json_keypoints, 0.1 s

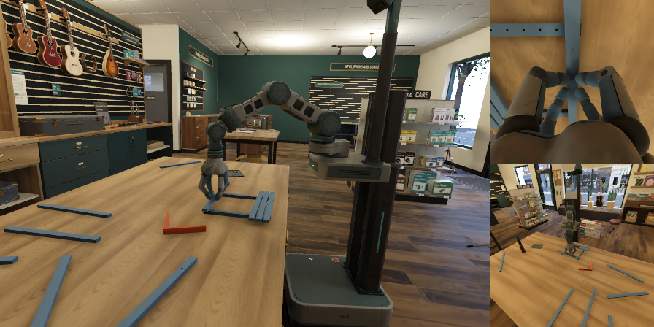R 618 289 42, 0 0 -100, 59 -80 0, 22, tips 0 -20 156, 21 0 155, 0 21 156, -20 0 156. Base. Camera 474 1295 398, 2 -98 -21, -100 -3 4
{"arm": {"points": [618.4, 289.0, 162.1, 606.1, 306.1, 42.1, 630.8, 272.5, 42.0], "thumb": [0.0, -19.9, 155.6], "index": [21.1, 0.0, 155.3], "middle": [0.0, 20.9, 156.1], "ring": [-19.8, 0.0, 155.9]}, "base": [0.0, 0.0, 0.000]}

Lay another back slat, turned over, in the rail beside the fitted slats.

{"arm": {"points": [612.6, 292.2, 175.2, 603.1, 303.0, 55.3, 619.0, 281.5, 55.1], "thumb": [0.0, -9.9, 150.8], "index": [5.1, 0.0, 147.3], "middle": [0.0, 2.9, 147.1], "ring": [-2.8, 0.0, 147.0]}}
